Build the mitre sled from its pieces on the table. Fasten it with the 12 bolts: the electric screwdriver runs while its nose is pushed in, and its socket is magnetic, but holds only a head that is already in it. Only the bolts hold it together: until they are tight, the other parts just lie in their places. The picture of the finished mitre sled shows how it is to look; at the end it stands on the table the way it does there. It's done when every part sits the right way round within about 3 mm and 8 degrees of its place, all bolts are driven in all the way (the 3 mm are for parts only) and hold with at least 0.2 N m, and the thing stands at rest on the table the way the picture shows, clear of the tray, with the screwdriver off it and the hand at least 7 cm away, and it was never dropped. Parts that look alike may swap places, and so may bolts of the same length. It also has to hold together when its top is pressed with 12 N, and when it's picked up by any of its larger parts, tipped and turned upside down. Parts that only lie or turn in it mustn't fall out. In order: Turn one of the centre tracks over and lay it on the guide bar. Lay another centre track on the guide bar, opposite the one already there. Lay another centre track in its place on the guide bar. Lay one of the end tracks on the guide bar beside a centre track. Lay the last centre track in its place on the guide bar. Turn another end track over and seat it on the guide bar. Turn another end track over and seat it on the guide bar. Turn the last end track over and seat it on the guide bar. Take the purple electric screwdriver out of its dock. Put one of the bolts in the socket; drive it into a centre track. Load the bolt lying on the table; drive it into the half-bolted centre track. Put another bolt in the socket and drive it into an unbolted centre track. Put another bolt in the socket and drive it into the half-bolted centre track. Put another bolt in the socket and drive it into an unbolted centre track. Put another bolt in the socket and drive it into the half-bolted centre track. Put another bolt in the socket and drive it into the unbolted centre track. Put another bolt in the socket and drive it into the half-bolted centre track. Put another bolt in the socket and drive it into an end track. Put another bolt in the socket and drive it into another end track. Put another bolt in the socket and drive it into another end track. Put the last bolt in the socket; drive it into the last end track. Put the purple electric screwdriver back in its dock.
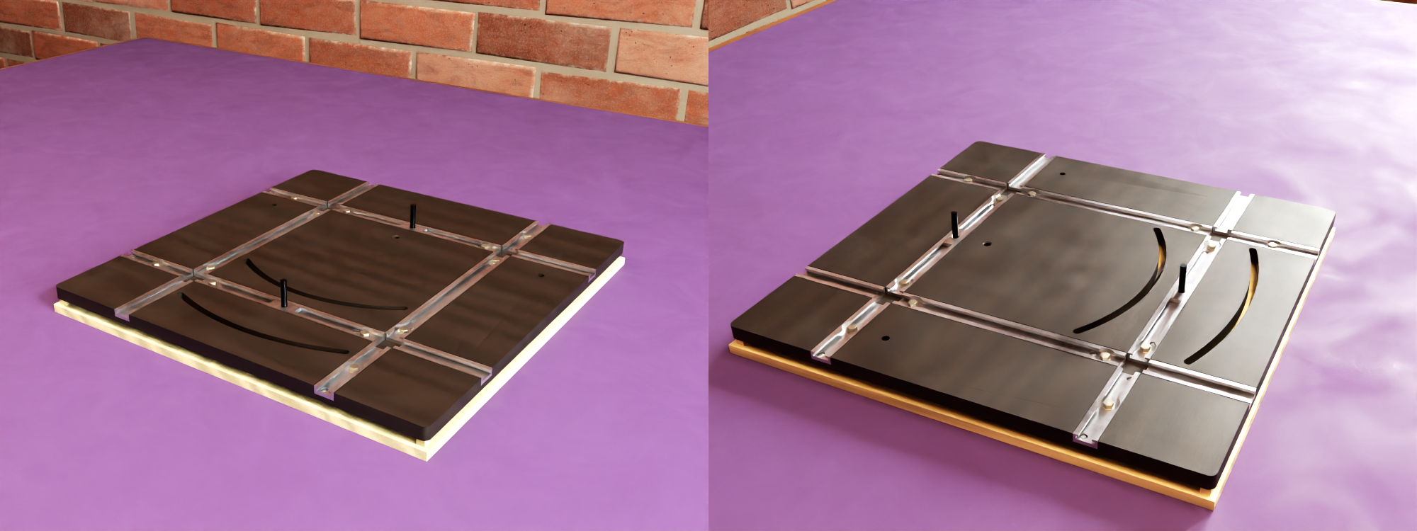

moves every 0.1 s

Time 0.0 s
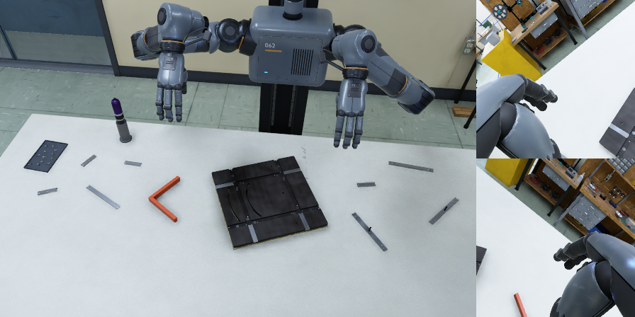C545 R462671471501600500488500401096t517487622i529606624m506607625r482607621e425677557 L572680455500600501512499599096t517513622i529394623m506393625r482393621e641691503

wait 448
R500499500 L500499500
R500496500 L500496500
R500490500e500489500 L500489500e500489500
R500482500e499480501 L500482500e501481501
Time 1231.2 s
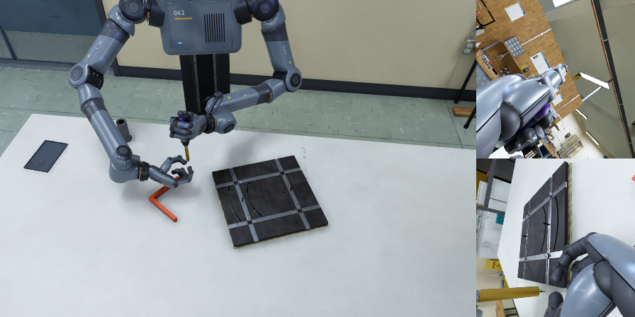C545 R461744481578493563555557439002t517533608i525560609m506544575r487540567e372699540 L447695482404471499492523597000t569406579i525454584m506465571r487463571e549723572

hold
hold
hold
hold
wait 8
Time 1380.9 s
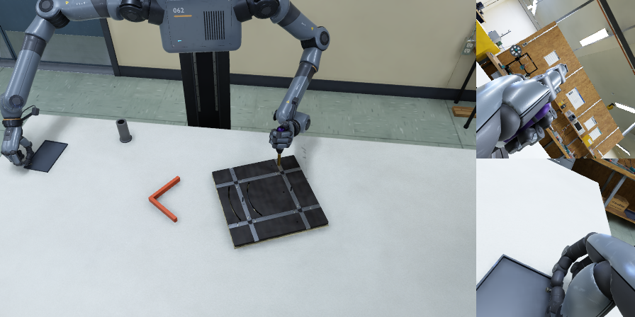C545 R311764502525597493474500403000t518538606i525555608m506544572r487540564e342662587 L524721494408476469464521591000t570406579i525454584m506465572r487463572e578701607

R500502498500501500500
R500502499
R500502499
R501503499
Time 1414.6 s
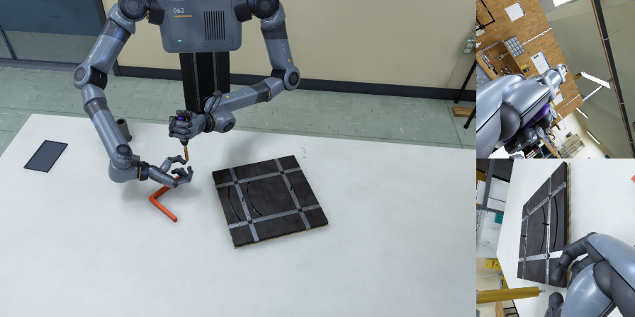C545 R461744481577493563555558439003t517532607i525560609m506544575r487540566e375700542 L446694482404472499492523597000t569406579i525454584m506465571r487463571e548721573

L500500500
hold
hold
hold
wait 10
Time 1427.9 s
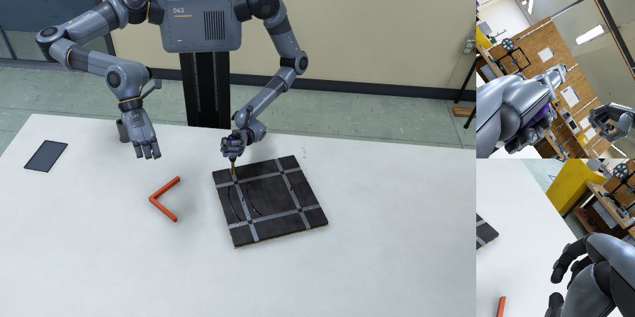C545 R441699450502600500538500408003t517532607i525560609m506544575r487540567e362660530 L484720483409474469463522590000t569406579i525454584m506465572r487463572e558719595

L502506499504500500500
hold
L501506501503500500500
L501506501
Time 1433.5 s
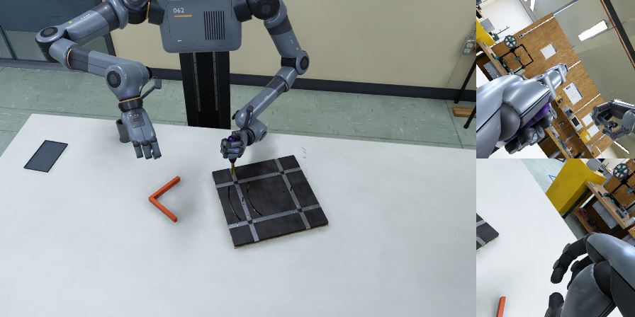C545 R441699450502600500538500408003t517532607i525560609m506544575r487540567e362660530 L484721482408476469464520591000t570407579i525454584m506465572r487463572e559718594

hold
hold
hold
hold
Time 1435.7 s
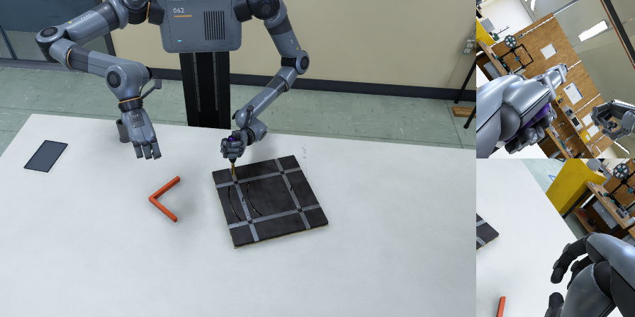C545 R441699450502600500538500408003t517532607i525560609m506544575r487540567e362660530 L484720482408475469464520591000t570406579i525454584m506465572r487463572e559718595

L502494501
L502485501
L501470501
L500459501r500499497
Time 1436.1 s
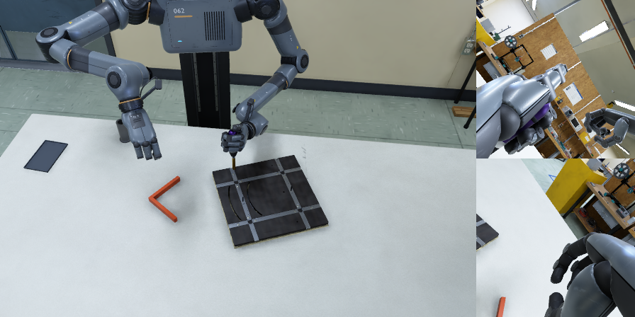C545 R442699449502600501538500408003t517532607i525560609m506544575r487540567e362660530 L485711482408475469464519591000t569406579i525454584m506465572r487464571e559718597

L499457500
L499466500
L500479501
L500491501
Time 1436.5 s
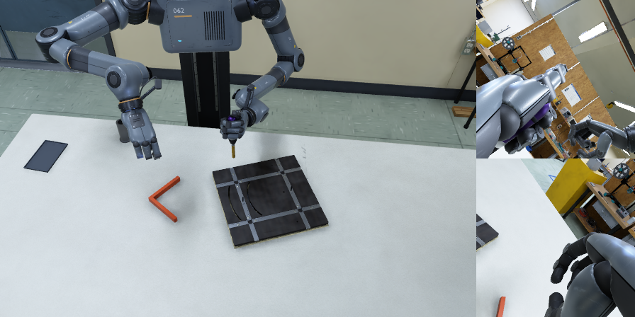C545 R441699450502600501538500408003t517532607i525560609m506544575r487540567e362660530 L484699483408475468464518591000t569406579i525454584m506465572r487463572e556720601

hold
hold
hold
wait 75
R498500501 L498499500 B500500494
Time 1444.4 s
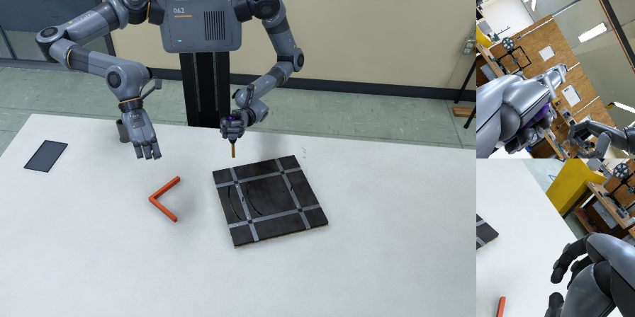C545 R441699450502600501538500408003t517532607i525560609m506544575r487540567e362660530 L484699483408475468464518591000t569406579i525454584m506465572r487463572e555720601

R491500502500502500500 L493499499500501499500 B500500483
R481500504500504500500 L486500498500503499500 B500500469
R473500506500505500500 L479500498500505500500 B500500457
R472500508500505500500 L476499499500505500500 B500500448
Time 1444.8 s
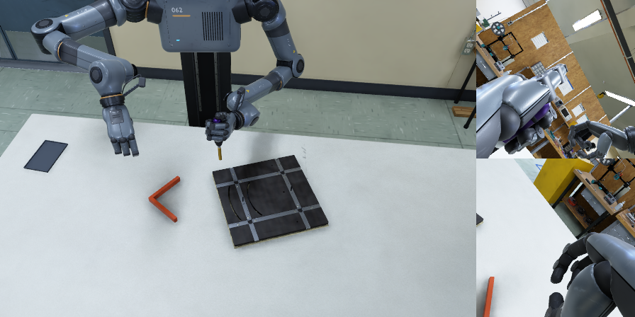C545 R422699454501600500526500403003t517532607i525560609m506544575r487540567e353659544 L469699481405475480475518595000t569406579i525454584m506465572r487463572e554721590

R475500509500504500500 L479499500500505499500 B500500440
R479499509500504500500 L483499501500504499500 B500500433
R483499509500504500500 L486499503500503499500 B500500428
R487499508 L489499503500503499500 B500500425
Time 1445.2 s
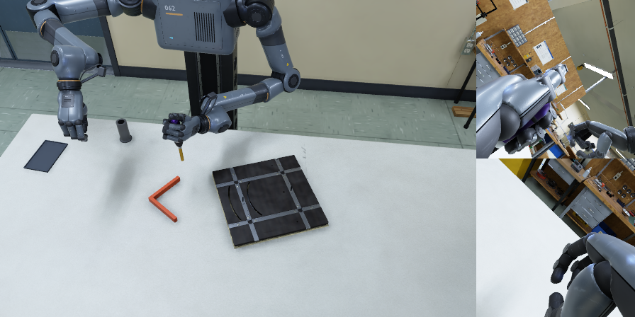C545 R385699472501600500500500400003t517532607i525560609m506544575r487540567e340656576 L437699486403475505501519598000t569406579i525454584m506465572r487463572e546721569

R491500506500502500500 L492499503 B500500424
R495500504 L495500502500501500500 B500500424
B499500426
R502499499 L502499500500500499500 B499500430
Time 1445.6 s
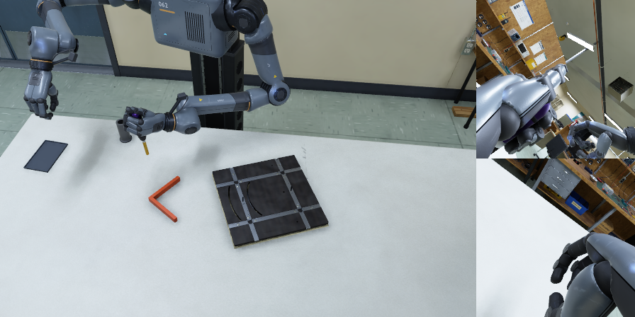C545 R354699497501600499475500403003t517532607i525560609m506544575r487540567e337654609 L408699497408475529525518595000t569406579i525454584m506465572r487463572e535721550

R506499496500499500500 L506498498500499499500 B500500437
R509499491500498500500e500501490 L509499495500498500500 B500500446
R511500486500497500500 L512500492500497500500e507499506 B500500455
R513501483500496500500e499506482 L514501491500496499500 B500500466
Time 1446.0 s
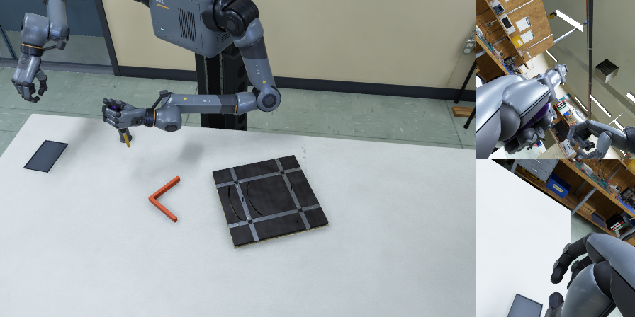C545 R340699514502600499461500408003t517532607i525560609m506544575r487540567e339656628 L393698507413475542539518590000t569406579i525454584m506465572r487463572e527720541

R515501481500495500500 L516500489500495499500e509503511 B500500477
R516498478500495501500 L518498488500495500500 B500500489
R517500478500495500500 L518500488500495500500
R515498480500496500500 L516498490499496500500
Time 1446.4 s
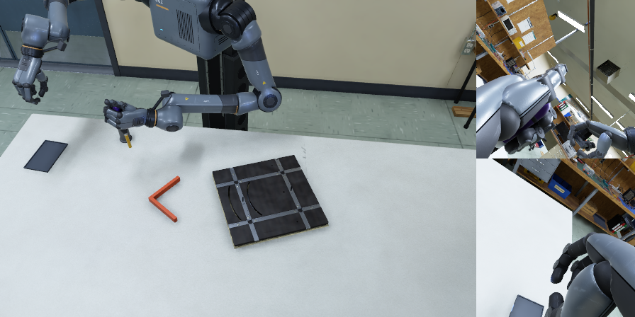C545 R342699511502600499464500407003t517532607i525560609m506544575r487540567e340660624 L396699505412475540536518592000t569406579i525454584m506465572r487463572e529720542

R511500488500497500500 L511500493499497500500
R505500495 L504499497
hold
L500499501
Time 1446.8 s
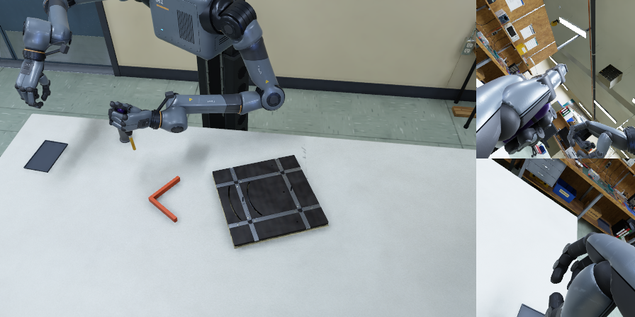C545 R345699507502600499467500406003t517532607i525560609m506544575r487540567e340661620 L399698503411475537533519592000t569406579i525454584m506465572r487463572e531720543

hold
hold
hold
hold
hold
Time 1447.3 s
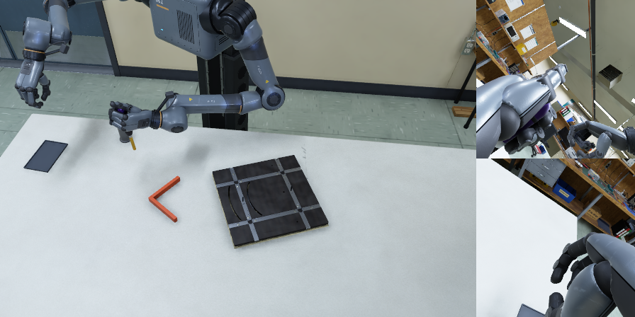C545 R345699507502600499467500406003t517532607i525560609m506544575r487540567e340661620 L399699503411475537533519592000t569406579i525454584m506465572r487463572e531720543

hold
hold
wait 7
L500496501
L499491503
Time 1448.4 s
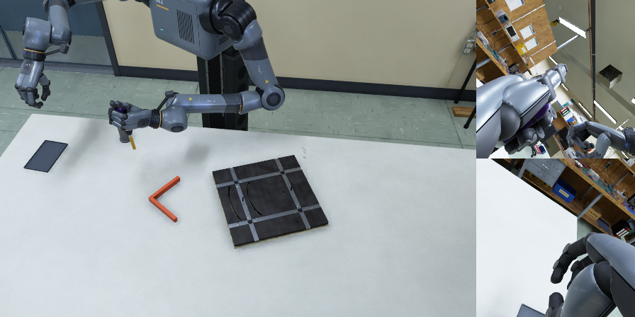C545 R345699507502600499467500406003t517532607i525560609m506544575r487540567e340661620 L399697503411475537533519592000t569406579i525454584m506465572r487463572e531720544

L496488509500502500500
L493487517499504500500
L489487527499507500500
L485489536499509501500
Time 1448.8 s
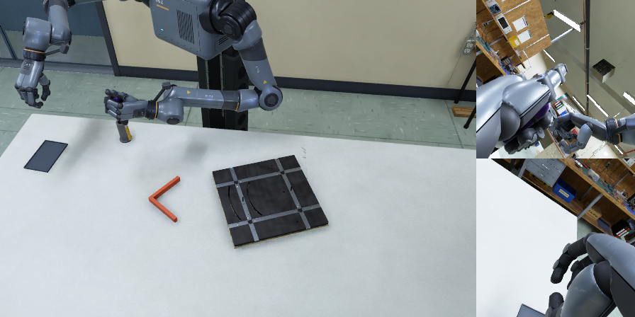C545 R345699507502600499467500406003t517532607i525560609m506544575r487540567e340661620 L395692513414475544540519589000t569406579i525454584m506465572r487463572e529721545

L483493543499510501500
L481495547499510501500
L481497547499511501500
L483499544499511501500
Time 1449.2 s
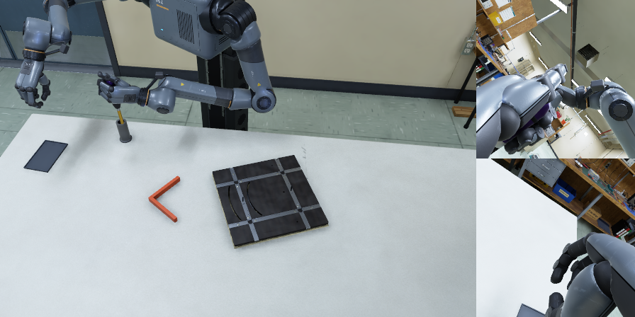C545 R345699507502600499467500406003t517532607i525560609m506544575r487540567e340661620 L388690534423473557553521582000t569406579i525454584m506465571r487463572e524722544

L487502538499510501500
L490506532500508501500
L493510523500505500500
L495511515499503500500
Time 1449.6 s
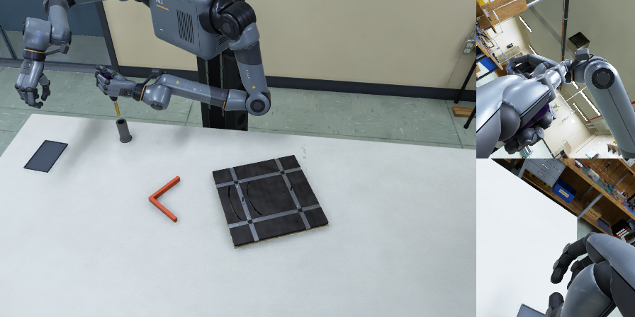C545 R345699507502600499467500406003t517532607i525560609m506544575r487540567e340661620 L384693546429472565561522576000t569406579i525454584m506465571r487463572e521723540

L498510507499502500500
L500507502
L501504500
hold
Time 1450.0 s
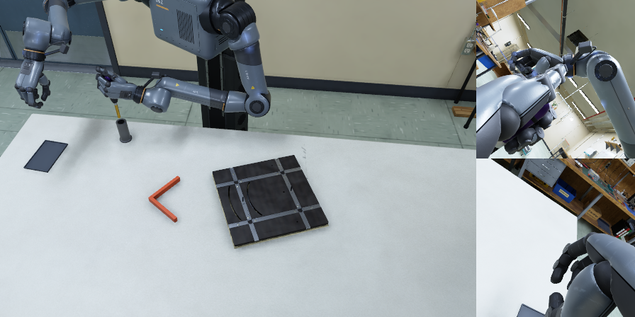C545 R345699507502600499467500406003t517532607i525560609m506544575r487540567e340661620 L384696547430472566562522575000t569406579i525454584m506465571r487463572e520722538

hold
hold
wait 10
L500500500
L500502500
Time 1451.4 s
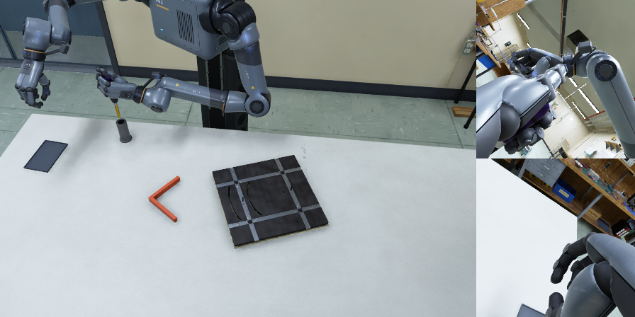C545 R345699507502600499467500406003t517532607i525560609m506544575r487540567e340661620 L384696547430472566562522575000t569406579i525454584m506465571r487463572e520722538

L501504500
L502506499
L501509499
L501512498
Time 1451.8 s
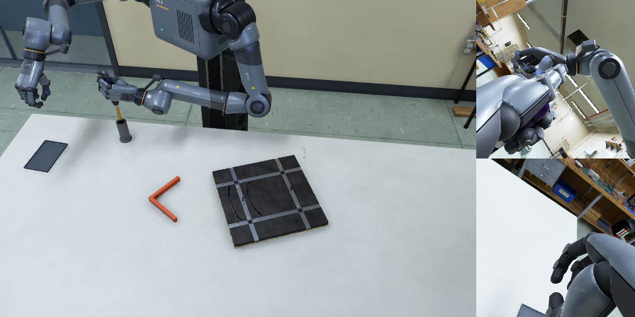C545 R345699507502600499467500406003t517532607i525560609m506544575r487540567e340661620 L384699547430472566562522575000t569406579i525454584m506465571r487463572e521722536

L501514499
L501517501
L500519501
L500519501
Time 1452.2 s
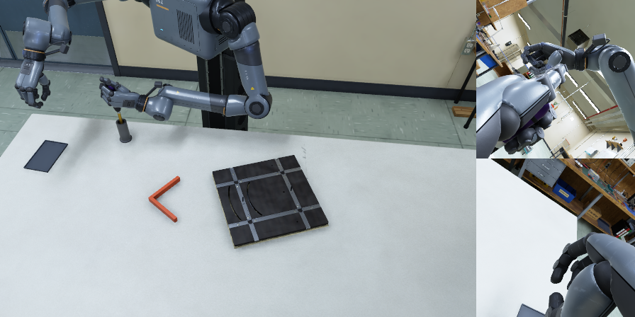C545 R345699507502600499467500406003t517532607i525560609m506544575r487540567e340661620 L384708547430472566562522575000t569406579i525454584m506465571r487463572e520721533

L501520501
L501520500
L500516500
L499511500
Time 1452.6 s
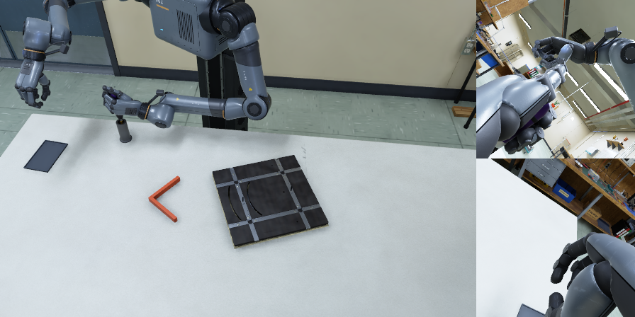C545 R345699507502600499467500406003t517532607i525560609m506544575r487540567e340661620 L384715547430472566562522575000t569406579i525454584m506465571r487463572e519720531

L500506501
hold
L500500500499500499500
hold
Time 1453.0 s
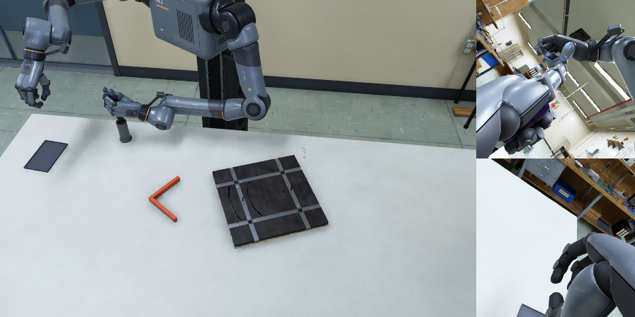C545 R345699507502600499467500406003t517532607i525560609m506544575r487540567e340661620 L384717547430472566562522575000t569406579i525454584m506465571r487463572e519720531

hold
hold
L500501500
L500502500
L500503500
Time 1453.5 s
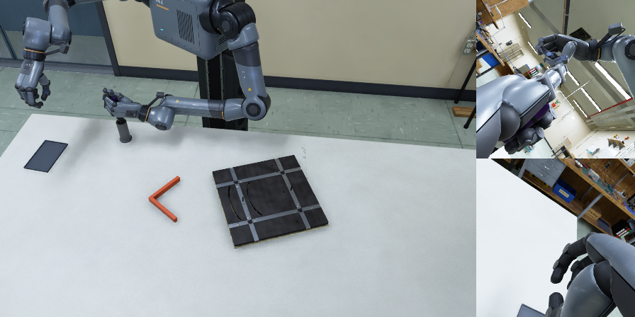C545 R345699507502600499467500406003t517532607i525560609m506544575r487540567e340661620 L384718547430472566562522575000t569406579i525454584m506465571r487463572e519720531

L500504500
L500505500
L500505500
L500505500
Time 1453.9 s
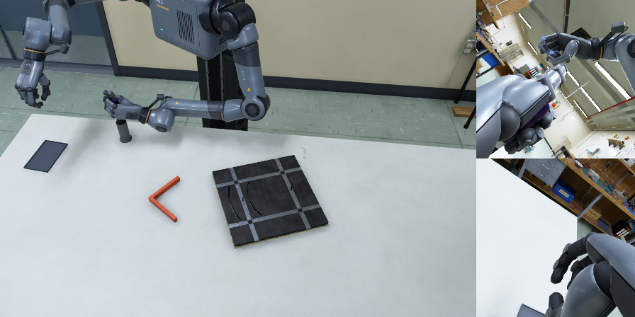C545 R345699507502600499467500406003t517532607i525560609m506544575r487540567e340661620 L384720547430472566562522575000t569406579i525454584m506465571r487463572e518720530

L500505500
L500505500
L500505500
L501505500
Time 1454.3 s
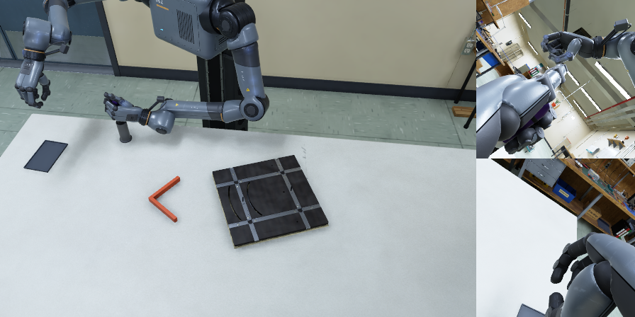C545 R345699507502600499467500406003t517532607i525560609m506544575r487540567e340661620 L384722547430472566562523575000t569406579i525454584m506465571r487463572e517720530

L501504499
L500499499
hold
hold
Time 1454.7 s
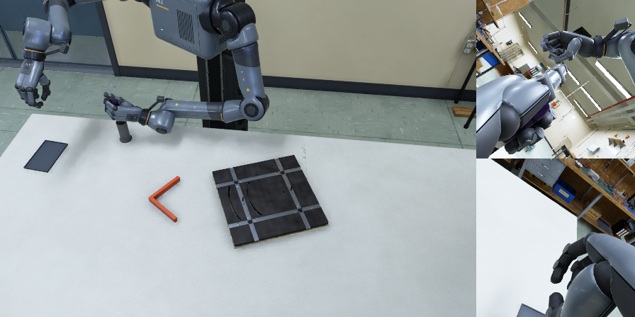C545 R345699507502600499467500406003t517532607i525560609m506544575r487540567e340661620 L384722547430473566562522575000t569406579i525454584m506465571r487463572e517720530

L501500500
hold
hold
hold
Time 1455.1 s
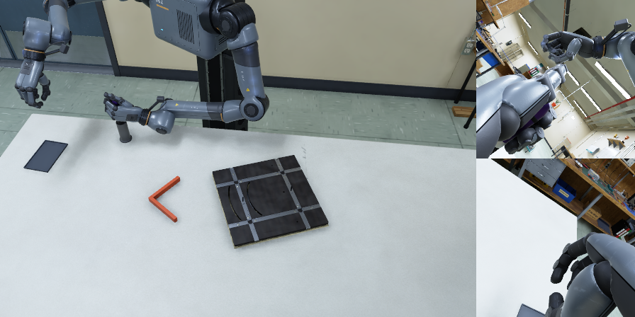C545 R345699507502600499467500406003t517532607i525560609m506544575r487540567e340661620 L384722547430472566562522575000t569406579i525454584m506465571r487463572e517720530

L501500499500500500500i500498501m500497501r500498501
Li501488511m500487520r499489517
Li502473519m500464535r498468530
Li502470517m500453534r497465529
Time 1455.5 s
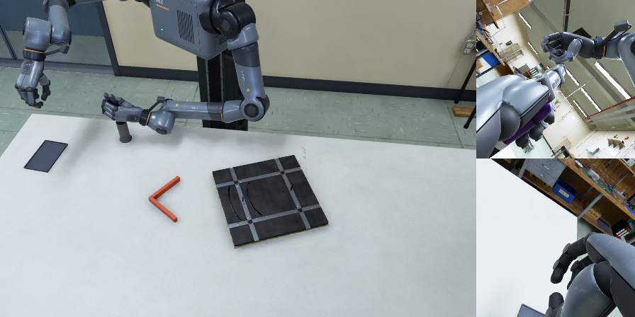C545 R345699507502600499467500406003t517532607i525560609m506544575r487540567e340661620 L384722547430472566562523575000t567405579i526437599m506446599r486446595e517720529

Li502479510
L500500501i501489503m500479506r499487506
Li500495501r499491502
hold
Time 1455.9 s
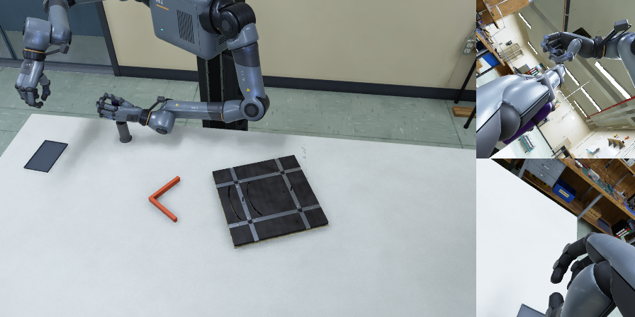C545 R345699507502600499467500406003t517532607i525560609m506544575r487540567e340661620 L384722547430472566562523575000t567405579i527420604m506416610r484424606e517720530

L501500500
L502500501i500499500
L504500501
L507500501
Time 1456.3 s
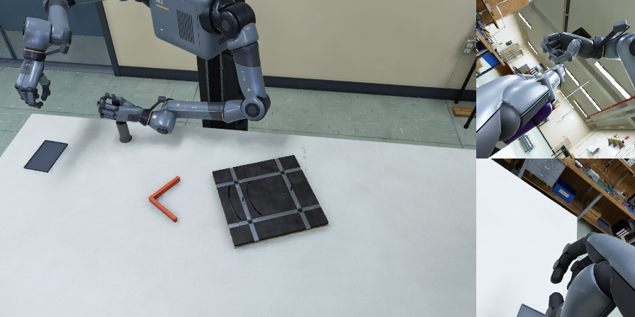C545 R345699507502600499467500406003t517532607i525560609m506544575r487540567e340661620 L385722547430472566562523575000t567405579i527419605m506416610r484421606e518720530

L508497501
L507491501
L504482500
L502472500
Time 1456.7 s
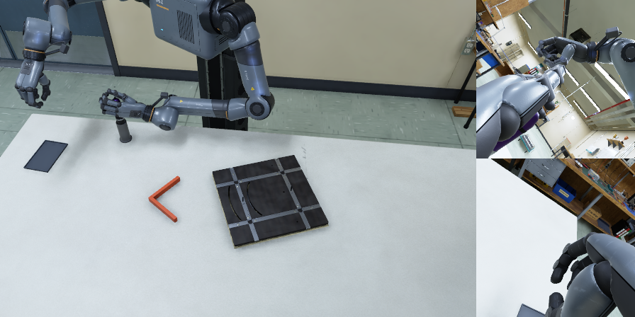C545 R345699507502600499467500406003t517532607i525560609m506544575r487540567e340661620 L388716547430472566562522575000t567405579i527419605m506416610r484421606e522719530

L502465500
L502461500
L502461500
L500462500
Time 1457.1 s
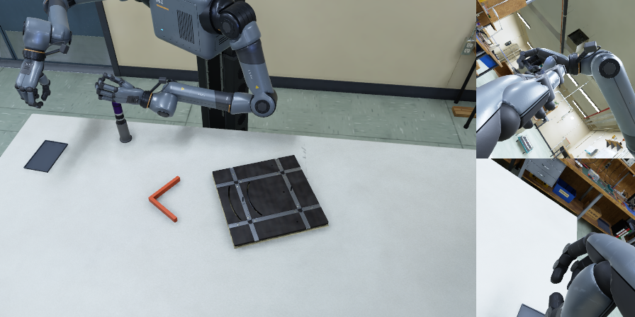C545 R345699507502600499467500406003t517532607i525560609m506544575r487540567e340661620 L389699547430473566562522575000t567405579i527419605m506416610r484421606e525720534

L499468500
L499478500
L500487500
L501494500
